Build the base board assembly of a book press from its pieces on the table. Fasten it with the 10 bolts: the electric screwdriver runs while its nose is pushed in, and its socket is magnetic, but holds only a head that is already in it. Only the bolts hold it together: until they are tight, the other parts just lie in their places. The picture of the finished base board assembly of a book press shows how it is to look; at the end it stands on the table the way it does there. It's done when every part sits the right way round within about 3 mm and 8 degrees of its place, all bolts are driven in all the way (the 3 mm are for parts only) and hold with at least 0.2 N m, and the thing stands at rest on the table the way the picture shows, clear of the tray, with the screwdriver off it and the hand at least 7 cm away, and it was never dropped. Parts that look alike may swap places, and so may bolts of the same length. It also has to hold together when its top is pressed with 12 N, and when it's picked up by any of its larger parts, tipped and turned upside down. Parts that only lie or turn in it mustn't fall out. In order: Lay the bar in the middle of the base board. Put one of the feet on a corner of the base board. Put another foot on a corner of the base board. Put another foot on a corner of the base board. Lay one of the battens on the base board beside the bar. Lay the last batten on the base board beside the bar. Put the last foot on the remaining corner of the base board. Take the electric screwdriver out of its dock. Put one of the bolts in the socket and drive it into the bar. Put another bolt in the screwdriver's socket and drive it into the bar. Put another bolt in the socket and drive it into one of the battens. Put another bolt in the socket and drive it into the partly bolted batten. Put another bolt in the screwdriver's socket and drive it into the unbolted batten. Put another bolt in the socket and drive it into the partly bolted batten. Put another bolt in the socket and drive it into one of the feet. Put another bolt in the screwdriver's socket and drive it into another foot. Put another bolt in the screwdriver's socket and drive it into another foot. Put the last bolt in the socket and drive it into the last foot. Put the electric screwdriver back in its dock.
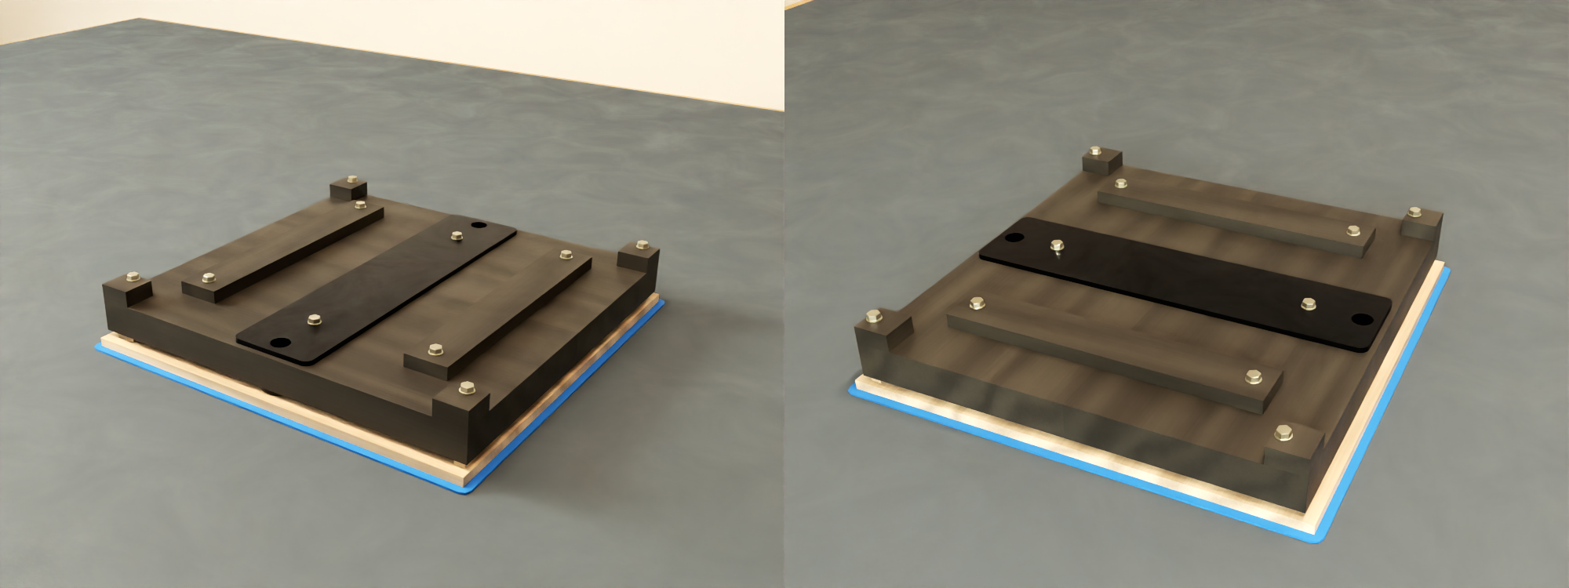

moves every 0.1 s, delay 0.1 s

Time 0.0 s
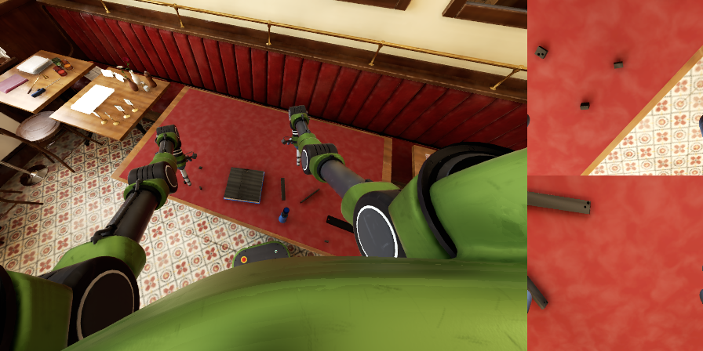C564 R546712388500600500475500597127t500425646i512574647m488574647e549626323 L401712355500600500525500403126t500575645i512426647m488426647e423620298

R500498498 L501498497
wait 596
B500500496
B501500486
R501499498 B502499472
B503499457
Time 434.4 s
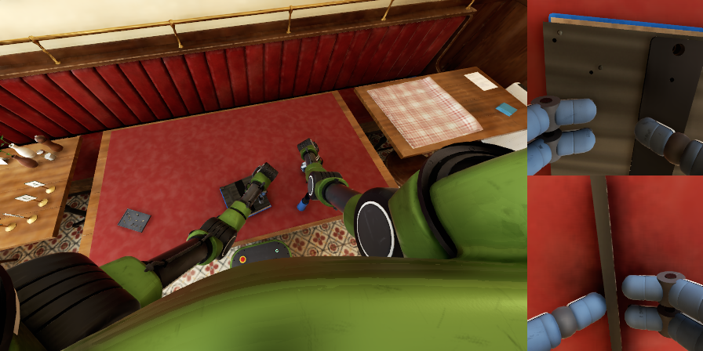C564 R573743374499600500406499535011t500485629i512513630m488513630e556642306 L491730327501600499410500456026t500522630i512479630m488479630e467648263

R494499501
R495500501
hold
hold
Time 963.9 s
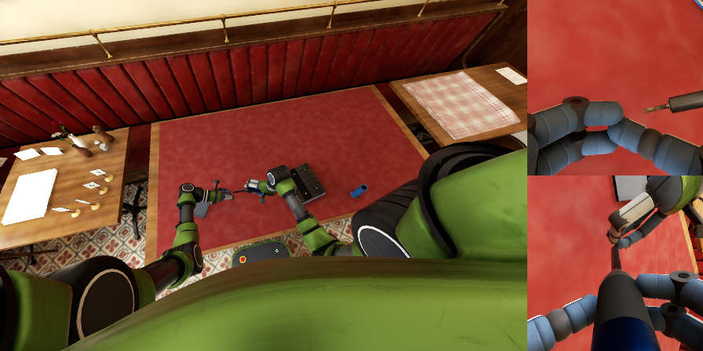C564 R486707328423562515442423525018t500483627i512521631m488515630e559656248 L457731332550576541584469455000t500504629i512496630m488496631e442655246

hold
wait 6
R506497498501498498500 L494500498499499502500t500501500i500499500
R517494497502494494500 L482500496497498507500t500503500i500497500m500498500
R531491495503489488500 L466501494494497512500t500506501i500495501m500496500
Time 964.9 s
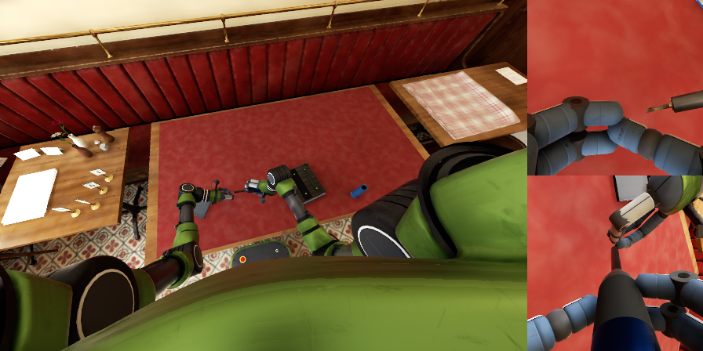C564 R487706328424564513440423523018t500483627i512521631m488515630e560656248 L455732332549578540585470456000t500505629i512496630m488495631e442655245

R545490494504483481500 L451502492491496518500t500506501i500495500m500495500
R555490492505479476500 L441503491490495521500
R560490492505477473500 L436503490489495523500i500498500
R562490492506476472500 L434503490488494523500
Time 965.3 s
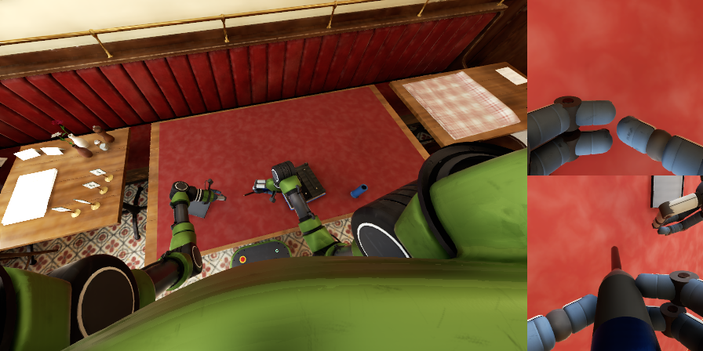C564 R502704326438578504422437506018t500483627i512521631m488515630e560656247 L439733329531589534591483462002t500510630i512491630m488491631e441655244

R562490492506475472500 L434503490488494524500
R562490491506475471500 L434503490488494524500
R562491491506475471500 L433503489488495525500
R562492490506475471500 L433502489488495525500
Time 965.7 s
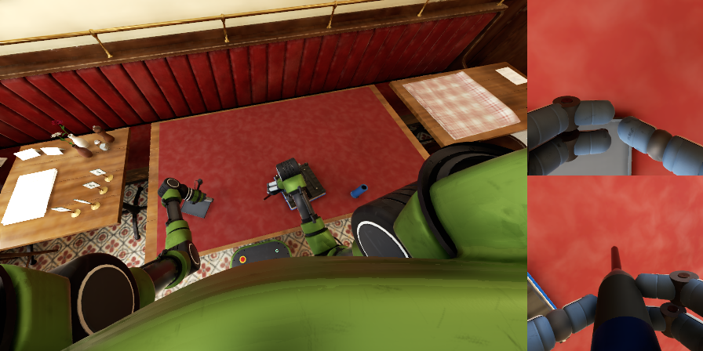C564 R522702324463593496409463480018t500483627i512521631m488515630e561655244 L418735325506597523595501469003t500511630i512491631m488491631e438654246

R562494490506476471500 L433502490488494525500
R555498491505478474500 L439502491489495523500
R543504492504482479500 L448502493491495519500
R528507495503487485500 L463501495494497514500
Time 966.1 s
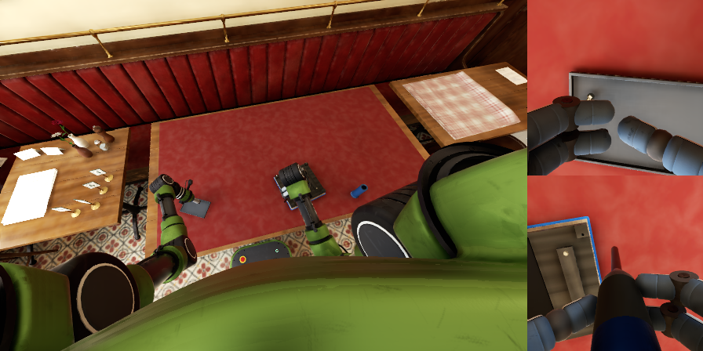C564 R539701322490599497411490457018t500483627i512521631m488515630e563654237 L398736322482598511594520473003t500511630i512491631m488491631e435653251

L478501496
R507503498 L490500498
hold
hold
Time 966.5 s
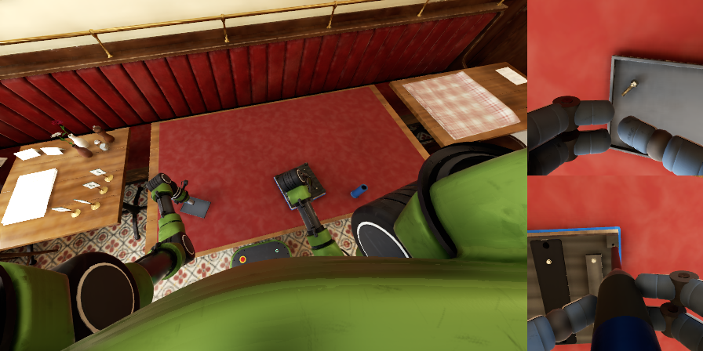C564 R543703321498600498413497451018t500483627i512521631m488515630e565654235 L393736321475597507593526474003t500511630i512491631m488491631e434652252

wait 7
Ri500486494
hold
hold
hold
hold
hold
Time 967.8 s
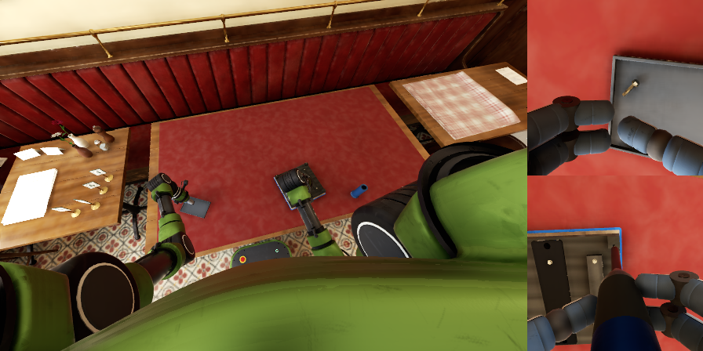C564 R543703321498600498413497451018t500483627i512521631m488515630e565654235 L392736321475597507593526474003t500511630i512491631m488491631e434652252

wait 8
Ri500486493m500492495
hold
R500500499
R501501499
R501503499
